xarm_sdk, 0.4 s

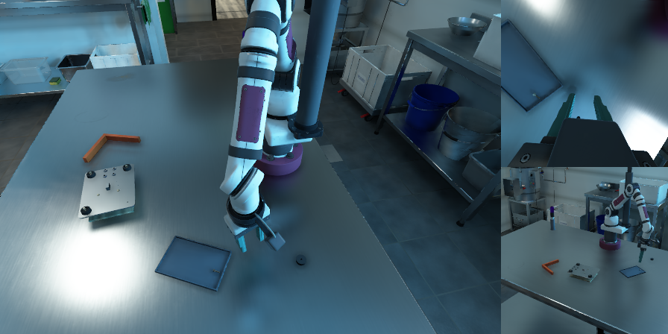R 146 314 40, -10 -15 -98, -93 -34 15, 36. Camera 218 646 588, -15 -72 -68, -98 20 0
arm.set_servo_cartesian([145.7, 313.6, 39.7, 171.6, -6.0, -68.8])
arm.set_gripper_position(387)

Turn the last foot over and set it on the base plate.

arm.set_servo_cartesian([75.1, 350.4, 35.2, 176.8, -20.5, -62.6])
